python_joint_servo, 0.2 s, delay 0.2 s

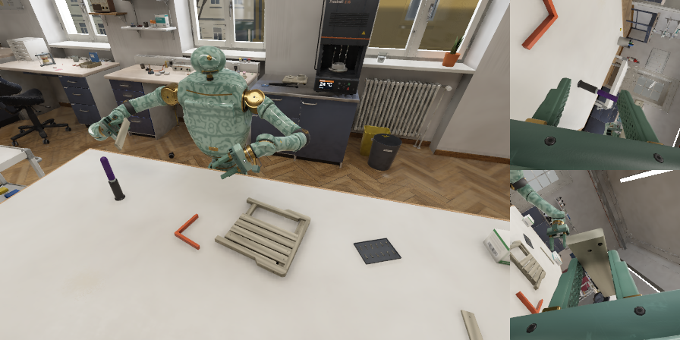R joints 10 71 -3 101 -23 86 162, 434 -313 322, 13 93 34, 21 -37 91, 33. L joints 57 59 -35 104 122 -60 -109, 577 216 255, 45 -79 -42, 21 -36 91, 58. Torso joints 249. Base. Camera 1304 544 823, -79 -20 -58, -25 97 0
right.servo_j([0.167, 1.245, -0.048, 1.766, -0.396, 1.495, 2.833])
right.gripper.move(0.033)
left.servo_j([0.988, 1.026, -0.604, 1.821, 2.121, -1.055, -1.901])
left.gripper.move(0.058)
torso.move(0.249)
base.move(0.000, 0.000, 0.000)

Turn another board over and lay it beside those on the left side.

right.servo_j([0.163, 1.245, -0.044, 1.765, -0.396, 1.500, 2.829])
right.gripper.move(0.023)
left.servo_j([0.989, 1.027, -0.605, 1.826, 2.117, -1.053, -1.896])
base.move(0.008, 0.039, -0.042)
